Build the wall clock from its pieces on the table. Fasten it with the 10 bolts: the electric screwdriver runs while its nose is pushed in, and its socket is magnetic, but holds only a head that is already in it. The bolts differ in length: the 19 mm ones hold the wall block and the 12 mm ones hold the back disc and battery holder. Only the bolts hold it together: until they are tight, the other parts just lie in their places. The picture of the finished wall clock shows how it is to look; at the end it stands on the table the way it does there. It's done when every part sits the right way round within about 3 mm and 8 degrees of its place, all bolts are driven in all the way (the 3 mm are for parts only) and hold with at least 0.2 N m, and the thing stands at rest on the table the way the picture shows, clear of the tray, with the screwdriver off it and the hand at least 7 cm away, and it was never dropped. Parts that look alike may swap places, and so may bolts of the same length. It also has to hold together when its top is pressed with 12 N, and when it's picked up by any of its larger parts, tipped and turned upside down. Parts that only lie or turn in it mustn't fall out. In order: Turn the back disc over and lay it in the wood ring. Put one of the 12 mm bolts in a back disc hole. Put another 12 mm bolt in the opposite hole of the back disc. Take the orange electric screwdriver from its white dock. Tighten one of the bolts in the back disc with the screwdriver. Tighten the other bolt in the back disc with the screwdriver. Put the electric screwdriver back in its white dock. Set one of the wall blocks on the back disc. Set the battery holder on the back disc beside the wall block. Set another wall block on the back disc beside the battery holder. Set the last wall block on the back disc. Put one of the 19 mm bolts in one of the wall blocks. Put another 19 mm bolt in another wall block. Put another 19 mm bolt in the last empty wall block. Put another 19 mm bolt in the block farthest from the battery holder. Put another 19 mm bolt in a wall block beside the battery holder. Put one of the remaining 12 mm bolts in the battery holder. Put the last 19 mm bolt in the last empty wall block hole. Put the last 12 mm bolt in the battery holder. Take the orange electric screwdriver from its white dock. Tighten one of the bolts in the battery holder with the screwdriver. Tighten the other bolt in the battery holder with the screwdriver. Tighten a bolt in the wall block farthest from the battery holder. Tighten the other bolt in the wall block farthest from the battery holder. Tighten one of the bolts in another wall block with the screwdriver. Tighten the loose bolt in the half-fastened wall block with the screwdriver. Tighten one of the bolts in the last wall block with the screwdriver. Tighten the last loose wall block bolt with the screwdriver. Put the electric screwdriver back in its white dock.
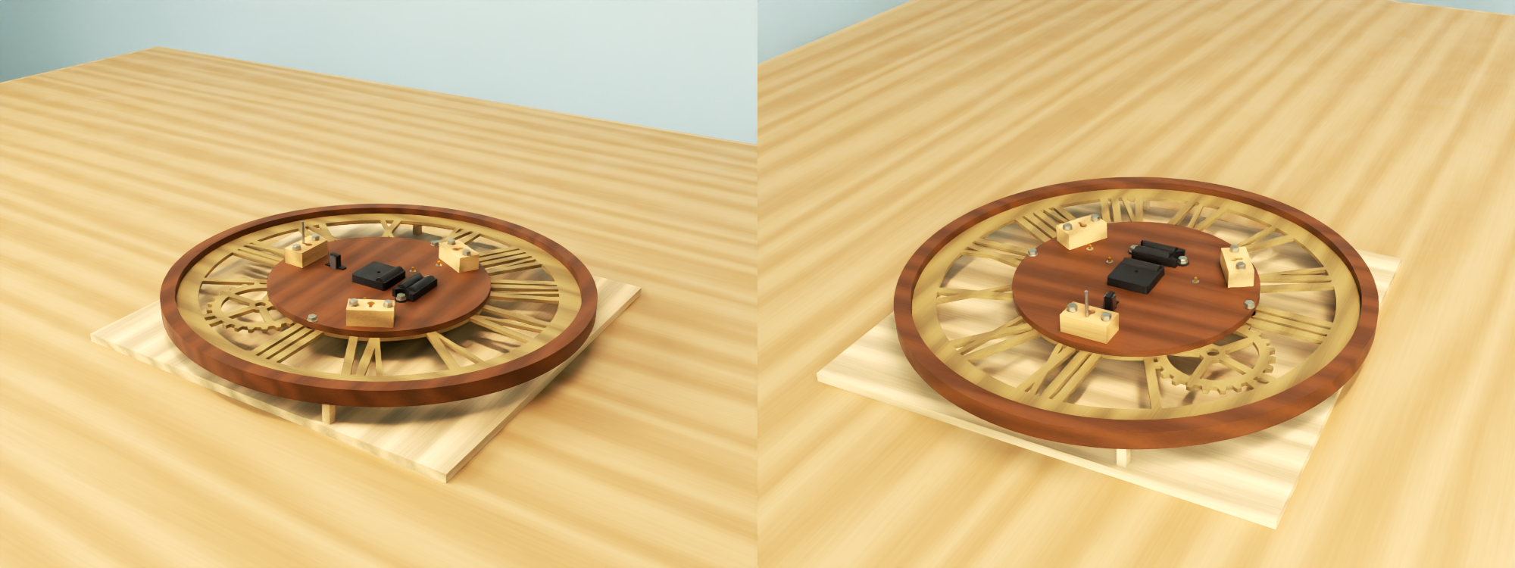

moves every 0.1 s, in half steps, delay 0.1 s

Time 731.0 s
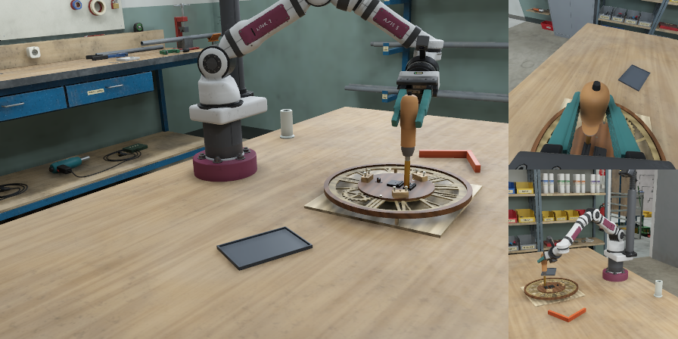C518 R572562496460548422411501546034

R500506500
hold
R500506500
hold
R500506500
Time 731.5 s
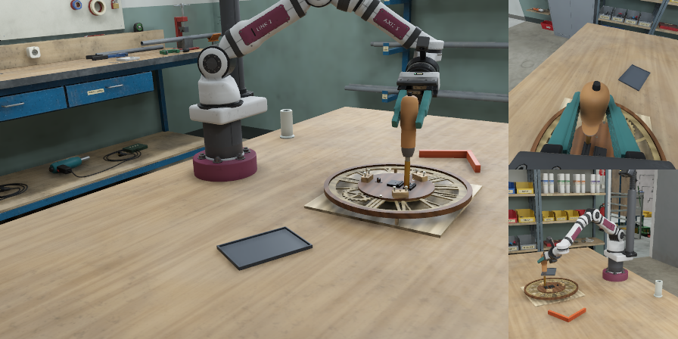C518 R572563496460548422411501546034

R499508502
hold
hold
hold
hold
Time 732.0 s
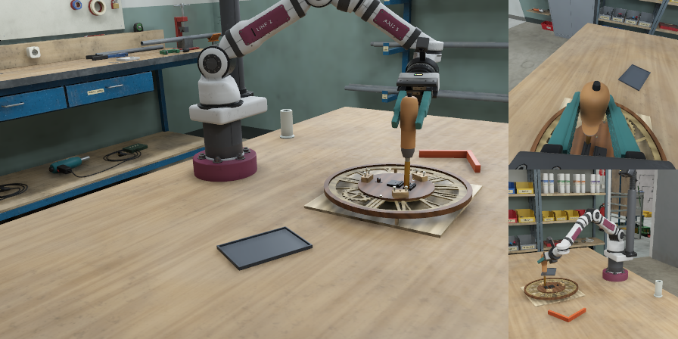C518 R572563496460548422411501546034

R500508500
hold
hold
hold
hold
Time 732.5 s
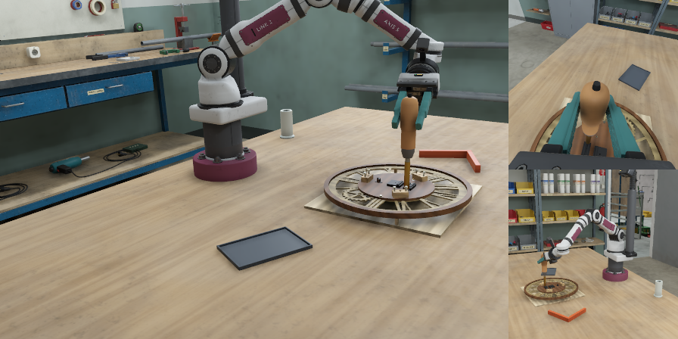C518 R572563496460548422411501546034

R498508499
hold
hold
hold
hold
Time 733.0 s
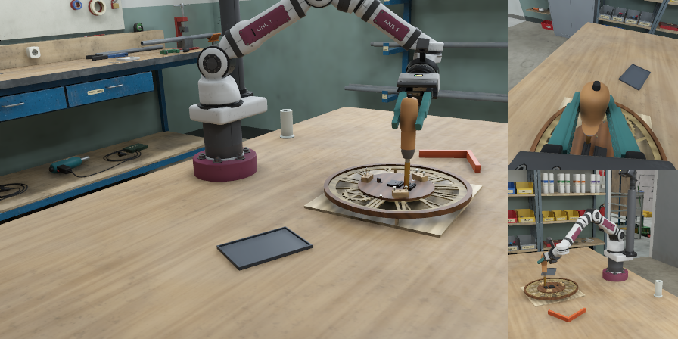C518 R572564496460548422411501546034

hold
hold
R499508502
hold
hold
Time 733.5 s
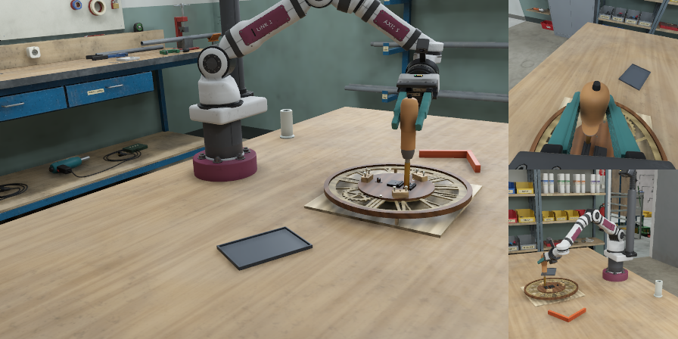C518 R572564496460548422411501546034

hold
hold
hold
R498508499
hold
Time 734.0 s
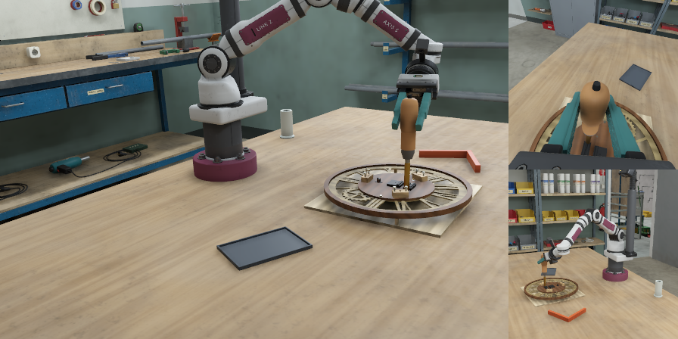C518 R572564496460548422411501546034

hold
R499508502
hold
hold
hold
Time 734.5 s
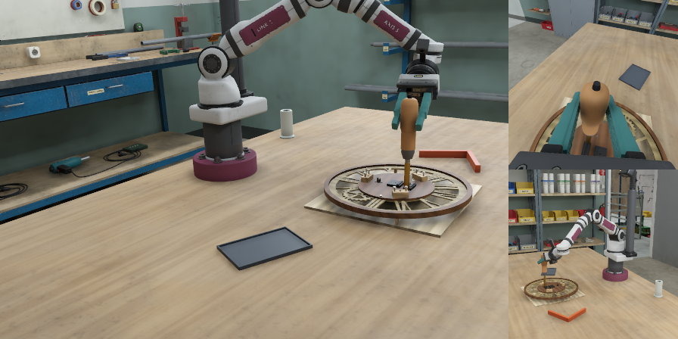C518 R572564496460548422411501546034

hold
hold
hold
R498506499
hold
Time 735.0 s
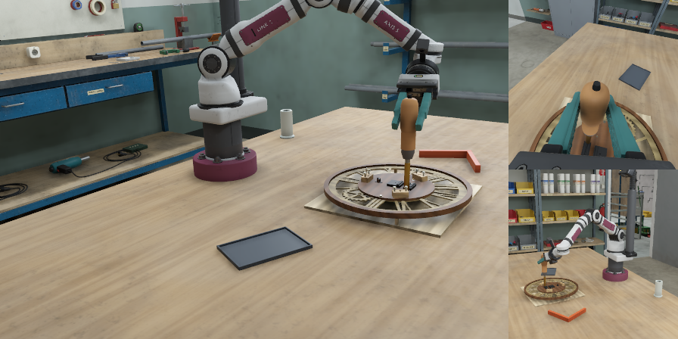C518 R572564496460548422411501546034

R500508500
hold
hold
hold
hold
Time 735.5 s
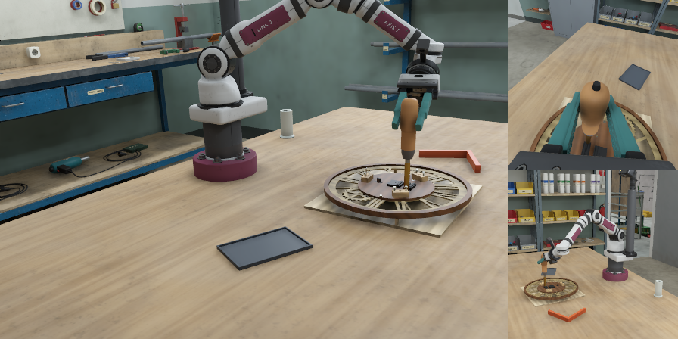C518 R572564496460548422411501546034

hold
R497504497504500498500
R497496495505500497500
R493496489511500496500
R491502482515500494500
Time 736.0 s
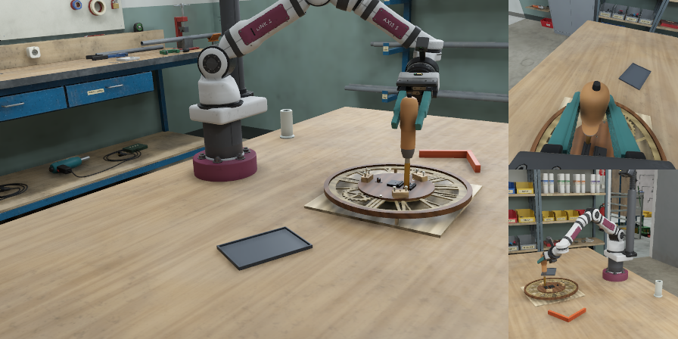C518 R572563495460550423411501546034

R490506477519500492500
R489508476522500492500
R489510476522500492500
R489510476520500491500
R489510476519500492500
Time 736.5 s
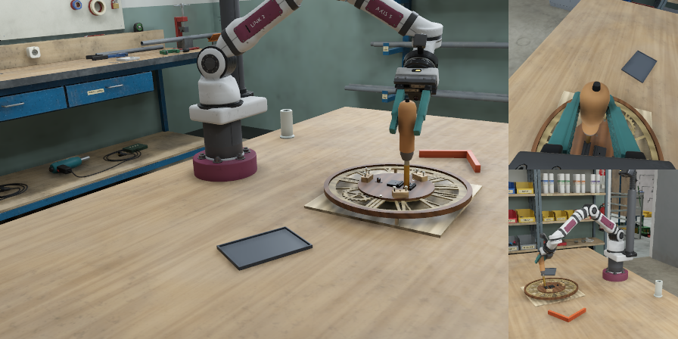C518 R569565489465567435412499547034

R489510478518500494500
R493508484512500494500
R496502489507500498500
R498492493503500500500
R498480496
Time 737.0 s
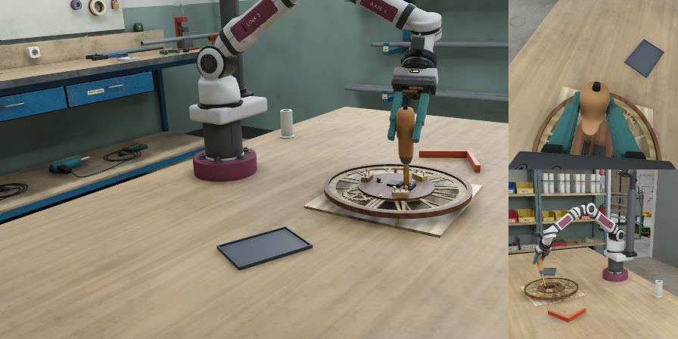C518 R567567484469577444412498547034

R498480499
R500488500
hold
hold
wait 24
R497494510
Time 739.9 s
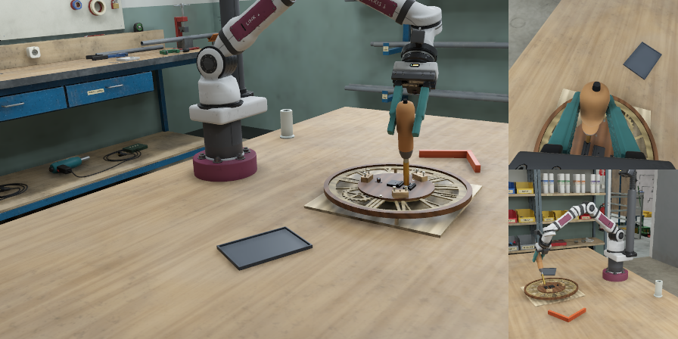C518 R567564484469577444412498547034

R494486526495498503500
R488474547488500506500
R481462565481500508500
R478456578480500509500
R475454585478502511500
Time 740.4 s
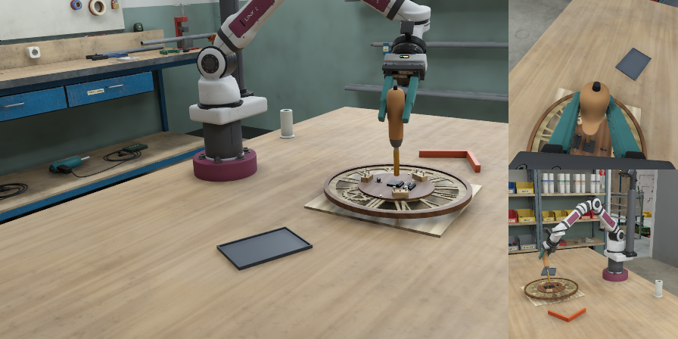C518 R564558495467569436411499545034

R475454585478502511500
R476454581478502511500
R480460566482502509500
R485472547488502506500
R491484527492502504500
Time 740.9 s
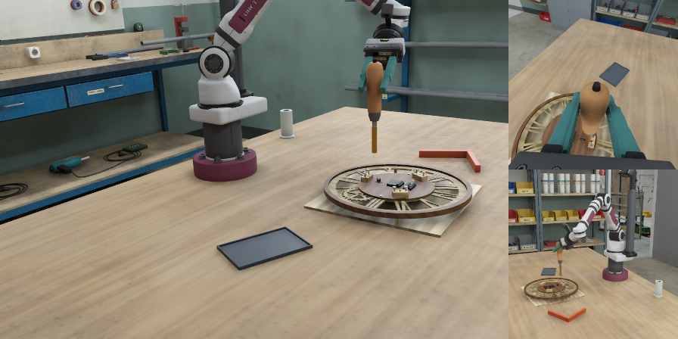C518 R558547514462554425411500545034

hold
R500498503
hold
hold
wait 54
R500504500
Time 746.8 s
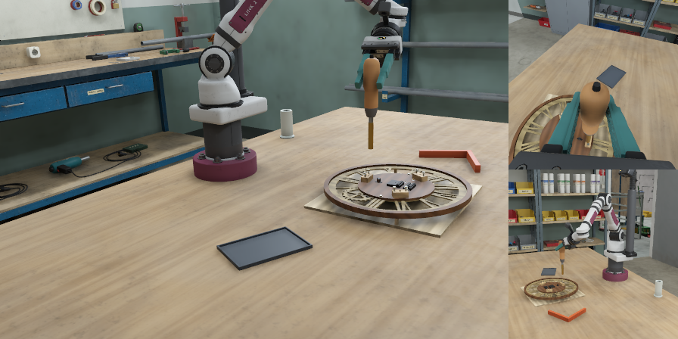C518 R557546517461551424411500546034

R500510500
R497516500
R497518500
R500518500
R500516500
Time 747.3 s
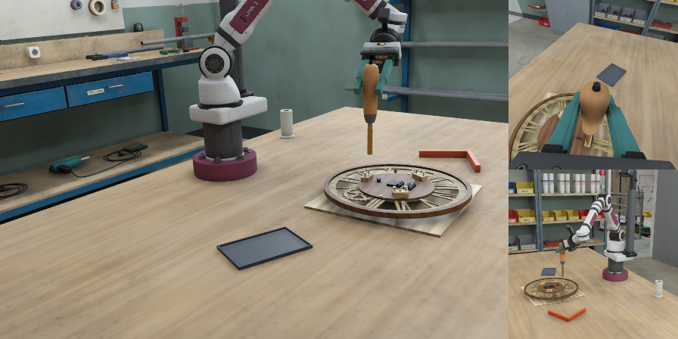C518 R557549516461551424411501546034

R500516500
R499516502
R497518500
R497518500
R500518500
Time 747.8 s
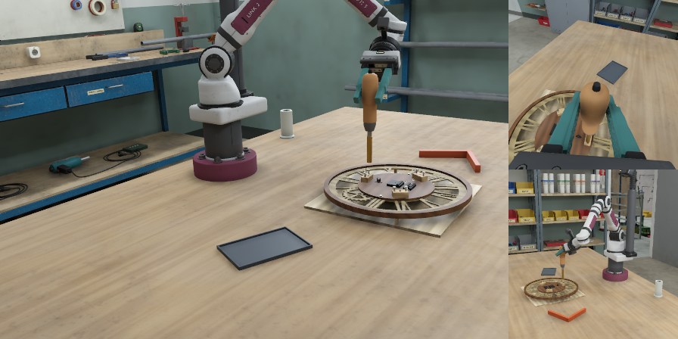C518 R557554516461551424411501546034

R500516500
R500510500
R499504502
hold
hold
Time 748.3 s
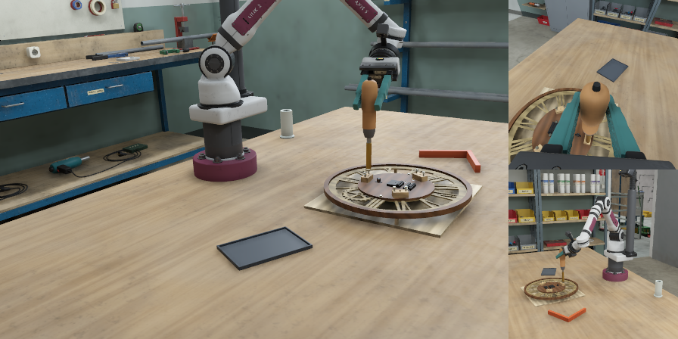C518 R556557517461551424411500546034

hold
hold
R501500498
hold
R501498498
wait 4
R499500502
R499502502
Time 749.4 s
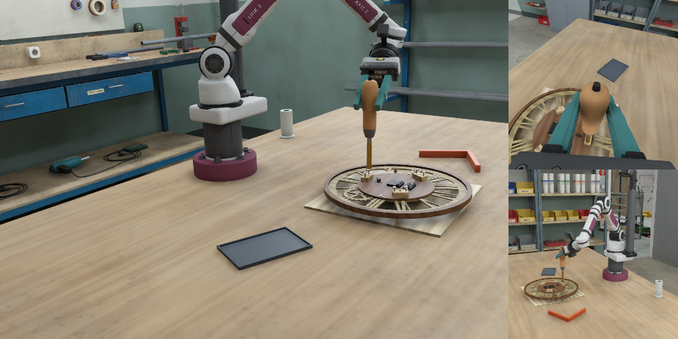C518 R557557516461551424411501546034

hold
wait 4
R500500500
R500504500
R500506500
hold
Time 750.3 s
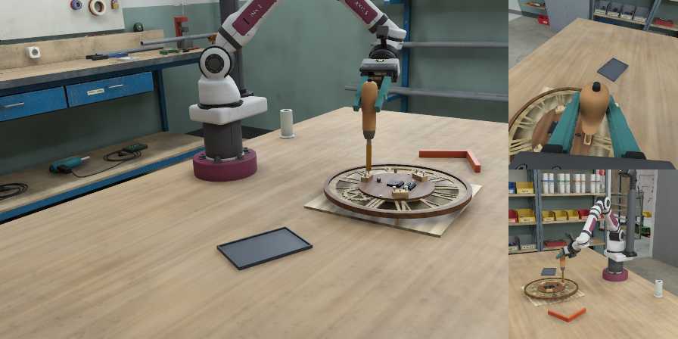C518 R557558516461551424411500546034

R500498500
R500498500
hold
hold
hold
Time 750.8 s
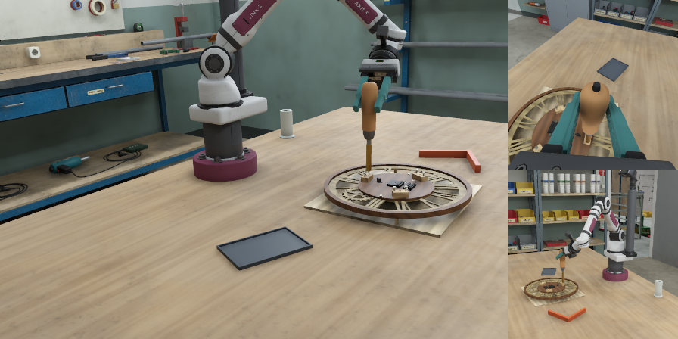C518 R556558516461551424411500546034

hold
hold
R503500500
R504500498
hold
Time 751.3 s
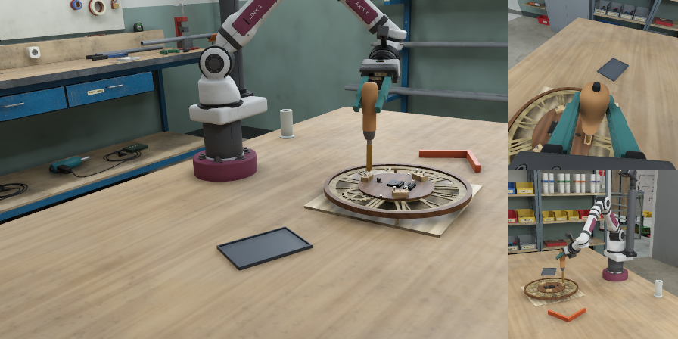C518 R557558516460551424411500546034

hold
hold
hold
hold
R502500501
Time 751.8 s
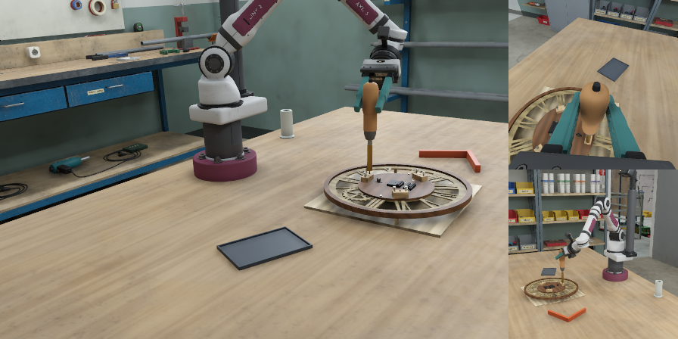C518 R557558516461551424411500546034

R502504501
R500504500
R500506500
hold
hold
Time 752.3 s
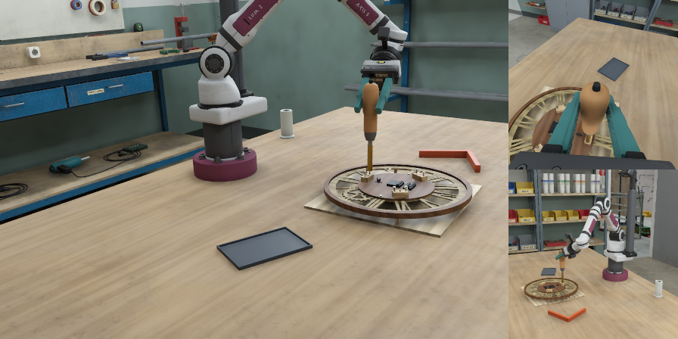C518 R557559516461551424411500546034

hold
R497504500
R497506500
hold
hold
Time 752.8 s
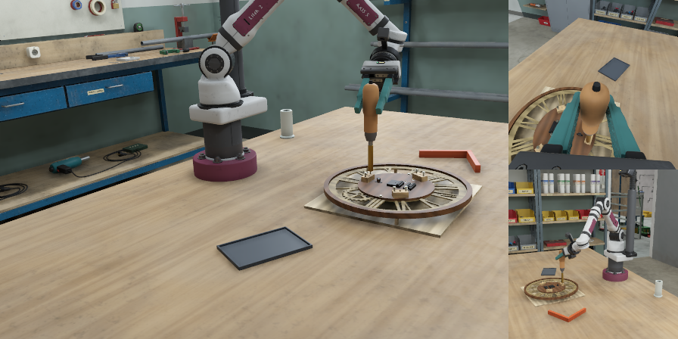C518 R557559516461551423411501546034

hold
hold
hold
hold
R499506502
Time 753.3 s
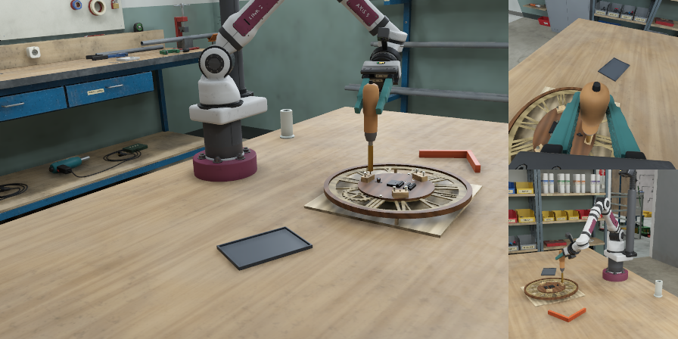C518 R557559516461551423411501546034

hold
hold
hold
hold
hold
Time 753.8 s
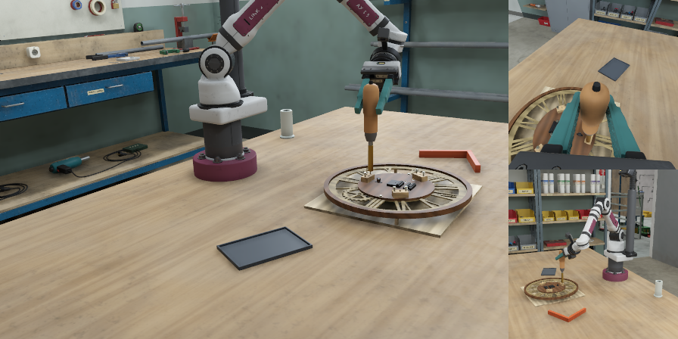C518 R557559516461551423411501546034

R497506500
hold
hold
hold
hold
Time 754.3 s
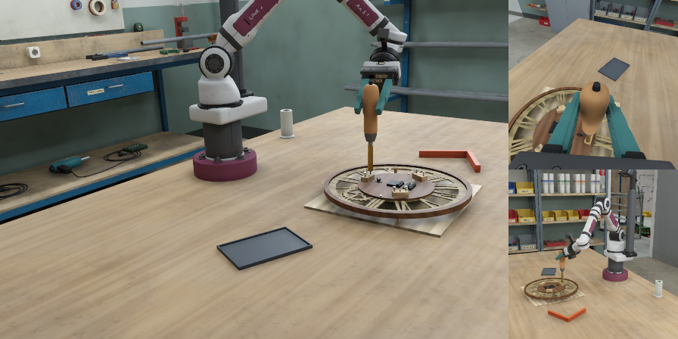C518 R557559516461551423411501546034

hold
hold
hold
hold
R499506502
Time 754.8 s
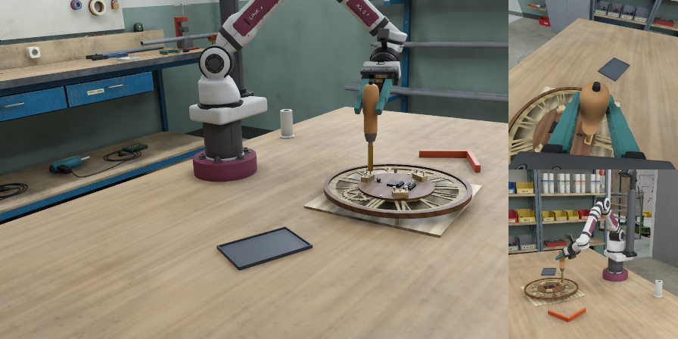C518 R557559516461551423411501546034

hold
hold
hold
hold
R497506500
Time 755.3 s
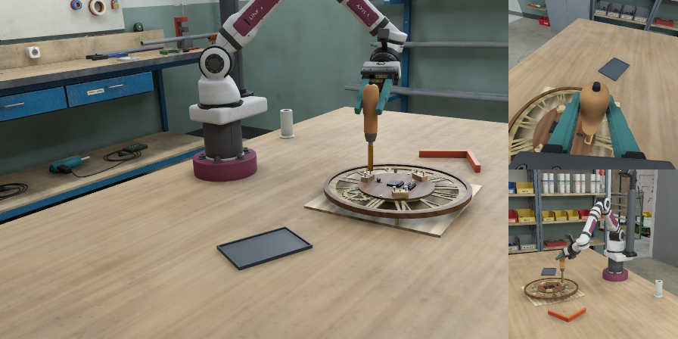C518 R557560516461551423411501546034

hold
hold
hold
hold
hold
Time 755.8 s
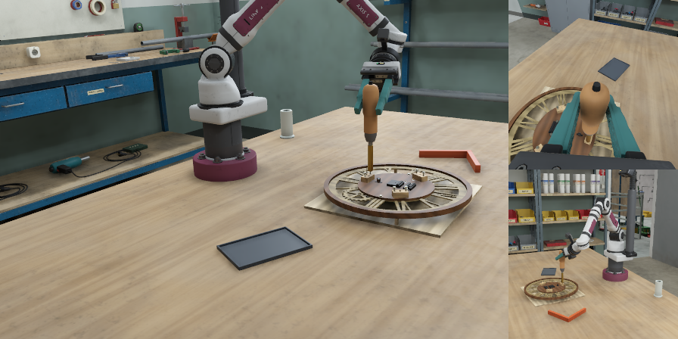C518 R557560516461551423411501546034

hold
hold
hold
hold
hold
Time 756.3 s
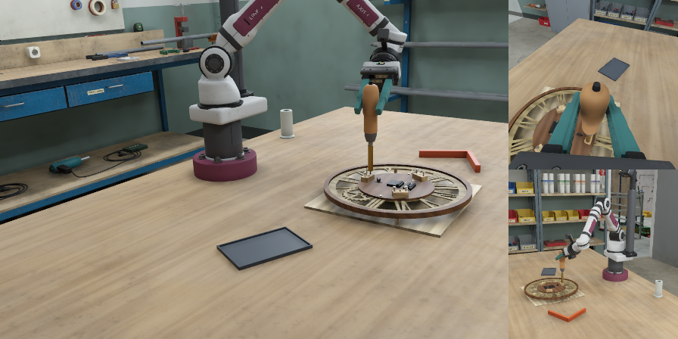C518 R557560516461551423411501546034

hold
hold
hold
hold
hold
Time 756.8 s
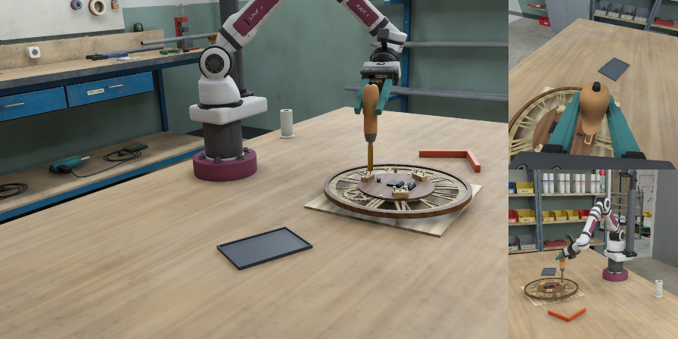C518 R557560516461551423411501546034

hold
hold
hold
hold
hold
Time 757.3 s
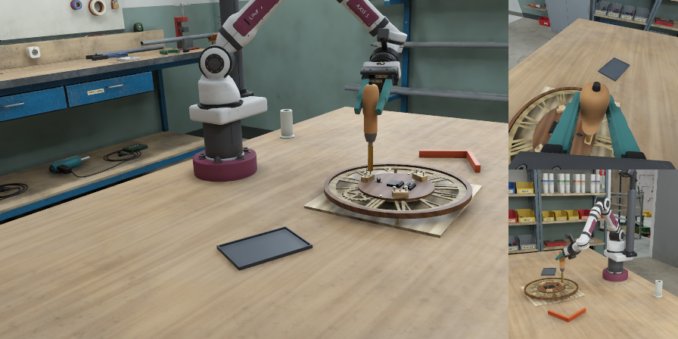C518 R557560516461551423411501546034

hold
hold
hold
hold
hold
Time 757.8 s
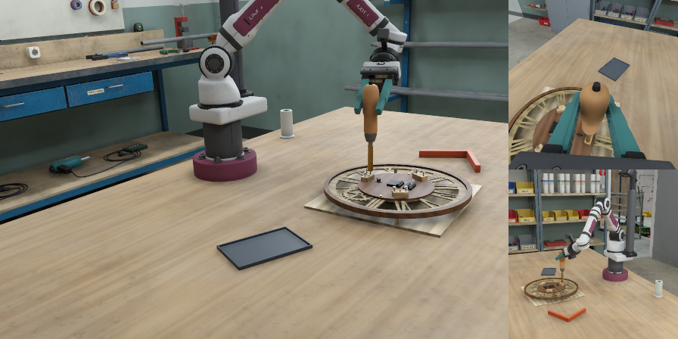C518 R557560516461551423411501546034

hold
hold
hold
hold
hold
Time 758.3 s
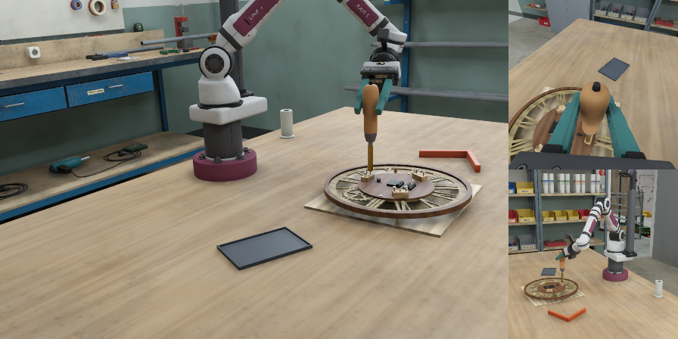C518 R557560516461551423411501546034

hold
hold
hold
hold
hold
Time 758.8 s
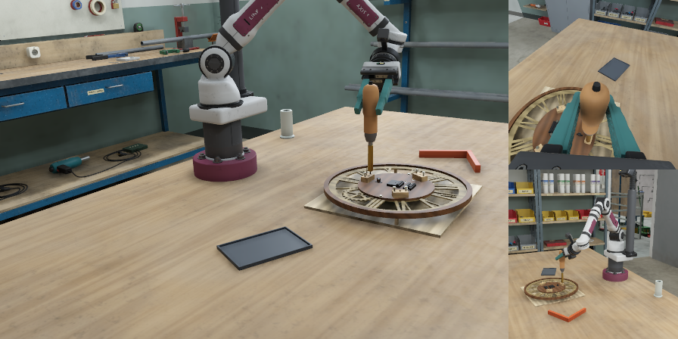C518 R557560516461551423411501546034

hold
hold
hold
hold
hold
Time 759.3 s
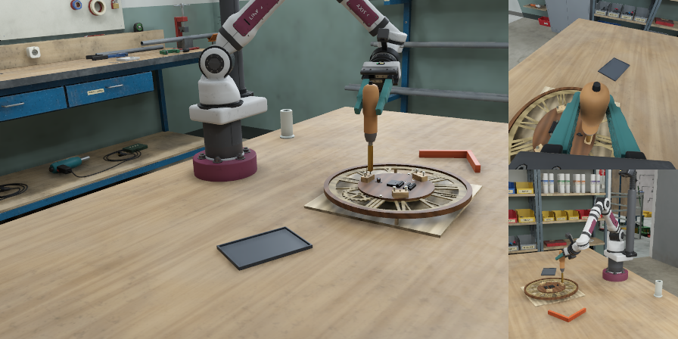C518 R557560516461551423411501546034

hold
hold
hold
hold
hold
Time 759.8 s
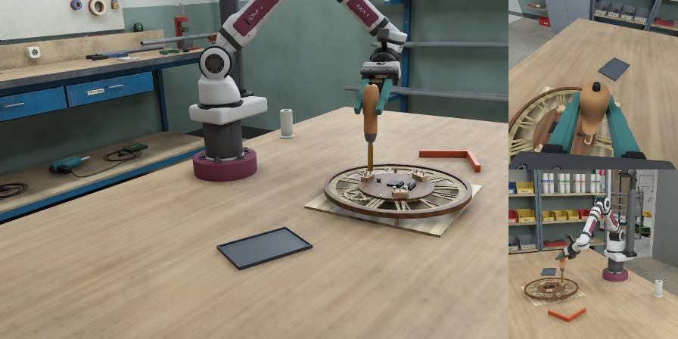C518 R557560516461551423411501546034

hold
hold
R499502502
R500498500
hold
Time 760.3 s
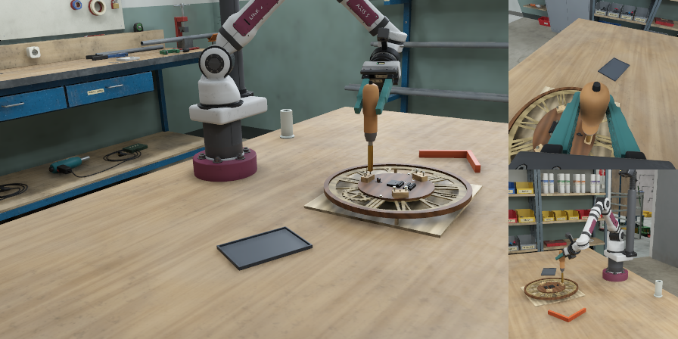C518 R557559516461551423411501546034

R497502500
hold
hold
hold
R500502500
R500500500
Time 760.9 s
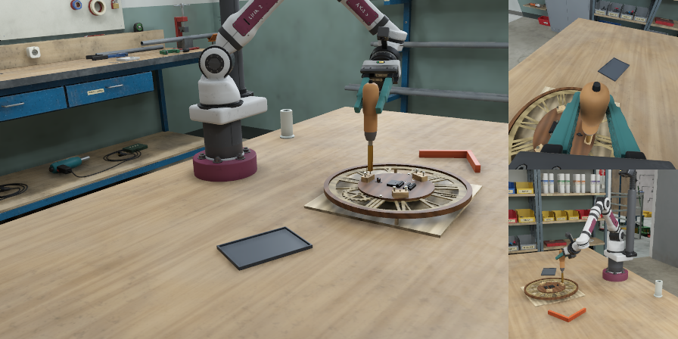C518 R557559516461551423411501546034

hold
hold
R497502500
hold
hold
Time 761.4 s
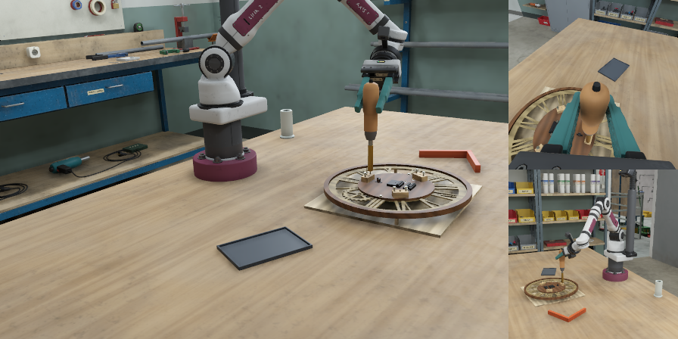C518 R557559516461551423411501546034

hold
hold
hold
hold
hold
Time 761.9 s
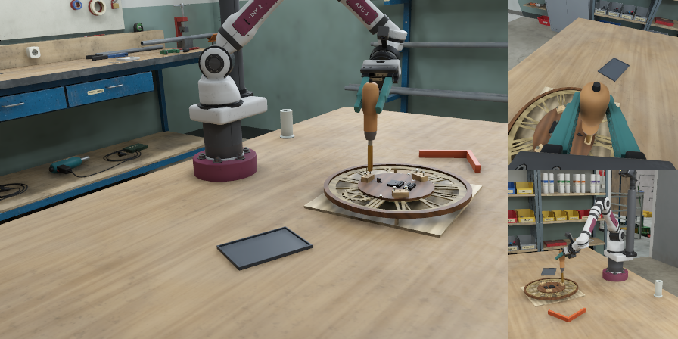C518 R557559516461551423411501546034

hold
hold
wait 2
R499502502
R497502503
hold
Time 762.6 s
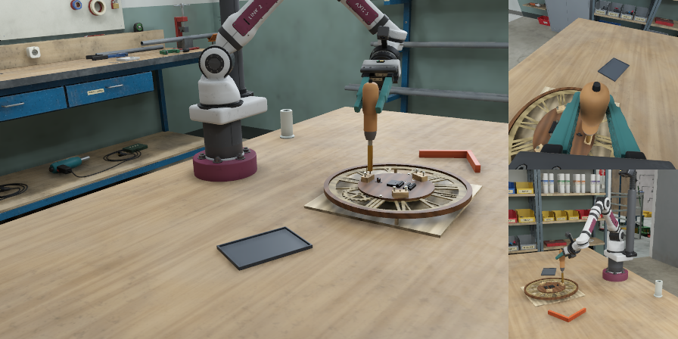C518 R557559516461551423411501546034

hold
hold
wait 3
R499504502
R499506502
hold
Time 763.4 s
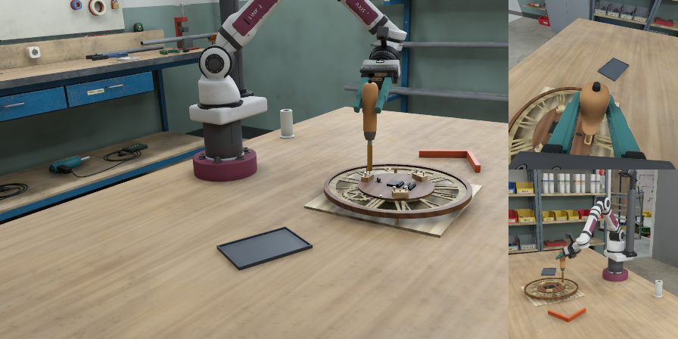C518 R557559517461551423411501546034

R498504499
R498504499
hold
R499506502
hold
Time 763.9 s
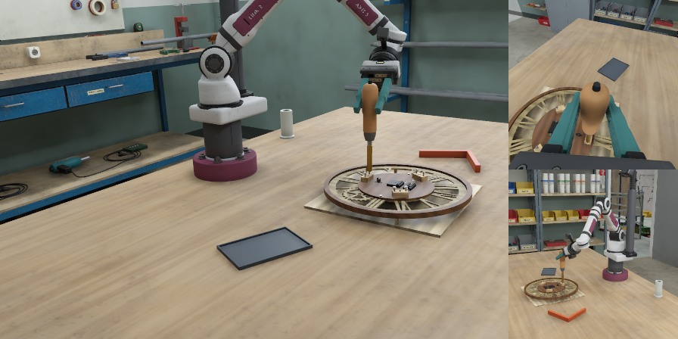C518 R557559516461551423411501546034

hold
hold
hold
R500506500
hold
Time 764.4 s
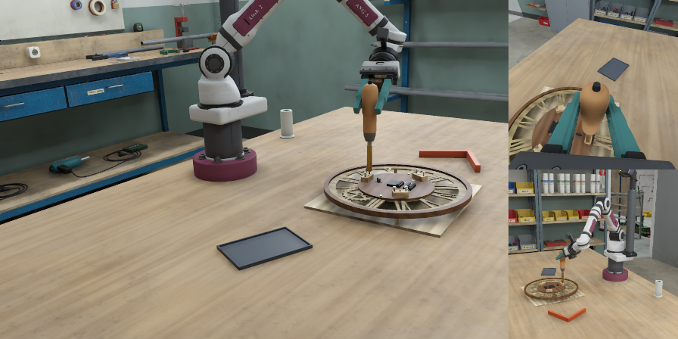C518 R557559516461551423411501546034

hold
hold
hold
R499506502
hold
